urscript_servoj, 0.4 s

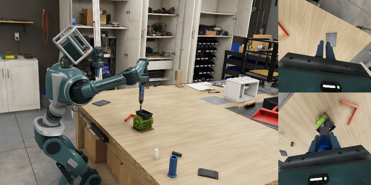R joints 115 34 -100 85 -70 96 -110, 501 -168 274, 1 0 -100, 34 94 0, 35. L joints 107 72 -80 112 -74 113 -126, 370 341 287, 0 1 -100, -17 99 1, 9. Torso joints 321. Base. Camera -424 -1723 795, 48 83 -28, 87 -49 6
servoj([2.0006, 0.5913, -1.7453, 1.4852, -1.2293, 1.6722, -1.9135]) # right
rq_move(174) # right
servoj([1.8743, 1.2529, -1.3895, 1.9587, -1.2943, 1.9657, -2.2001]) # left
rq_move(234) # left
set_torso([0.321])
set_base([0.000, 0.000, 0.0000])

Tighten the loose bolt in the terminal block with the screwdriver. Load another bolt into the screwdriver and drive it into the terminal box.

servoj([1.9927, 0.5937, -1.7486, 1.4897, -1.2327, 1.6640, -1.9088]) # right
rq_move(255) # right
servoj([1.8742, 1.2514, -1.3897, 1.9570, -1.2947, 1.9660, -2.2002]) # left
rq_move(233) # left
